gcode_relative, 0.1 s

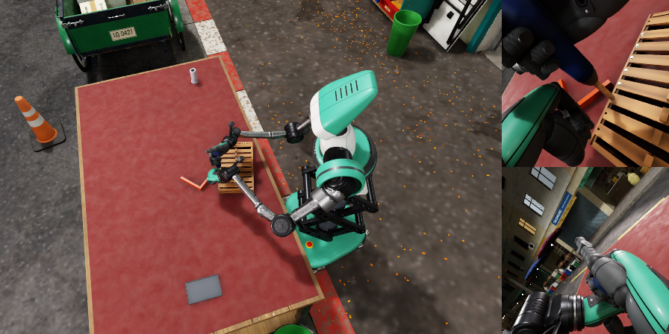R 581 42 219, -22 97 8, 98 21 6, 0, tips 67 94 80, 22 45 82, 5 39 78, -12 37 72, -29 44 74. L 597 45 63, 0 -1 -100, -85 53 0, 0, tips 21 -44 80, 17 -47 124, 6 -43 74, -9 -40 66, -23 -39 60. Base. Camera 374 983 1579, 3 -56 -83, -100 -3 -2

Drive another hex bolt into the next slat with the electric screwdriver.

G4 P0
